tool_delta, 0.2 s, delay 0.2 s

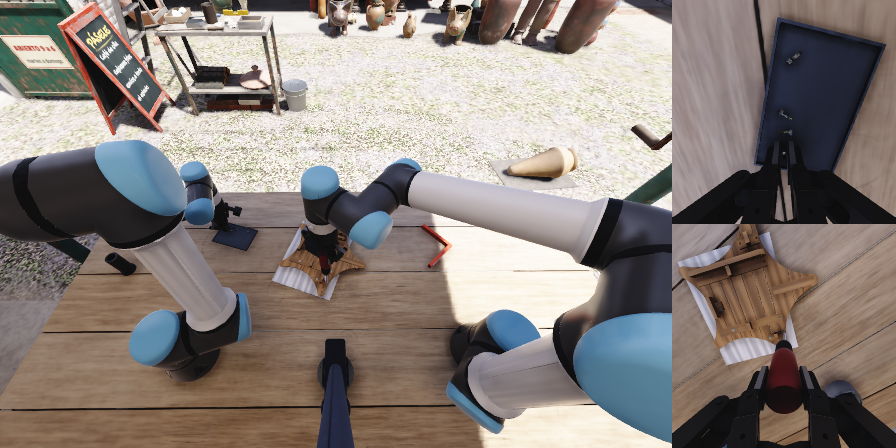R -32 643 359, 0 100 -2, 82 -1 -57, 34. L -433 826 589, 0 100 0, -9 0 -100, 7. Camera 855, 0 81 59, 100 0 0

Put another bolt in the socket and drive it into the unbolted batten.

R500500504501500500466 L500503500500500500497
